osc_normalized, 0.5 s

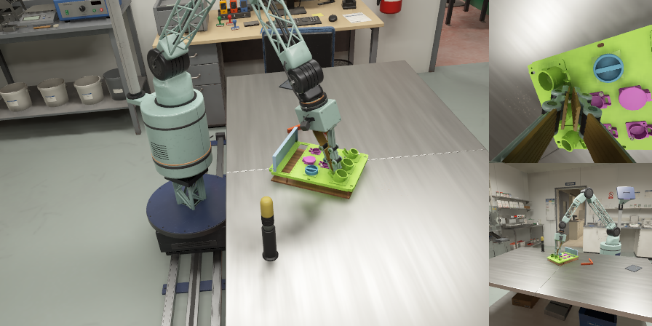R -109 -842 830, 7 -29 -95, 31 91 -26, 6. Base. Camera -1257 -1310 1708, 66 49 -57, 55 -83 -9

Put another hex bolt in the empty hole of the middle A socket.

[0.001, -0.008, -0.006, 0.088, -0.079, 0.008, 1.00, 0.000, 0.000, 0.000]
